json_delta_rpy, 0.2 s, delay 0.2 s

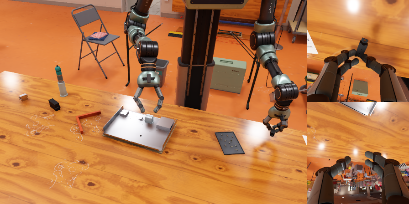R 420 -300 252, 56 0 -83, 0 100 0, 33, tips 0 -26 145, 12 25 147, -12 25 147. L 333 308 55, -15 14 -98, -27 -96 -9, 7, tips 0 17 145, 12 -11 147, -12 -4 145. Base. Camera 1203 -338 827, -82 6 -57, 6 100 2

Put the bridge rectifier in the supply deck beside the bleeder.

{"right": {"position": {"x": -0.3, "y": -0.3, "z": 0.0}}, "left": {"position": {"x": -0.5, "y": 0.0, "z": 6.6}, "grip": 0.00}}
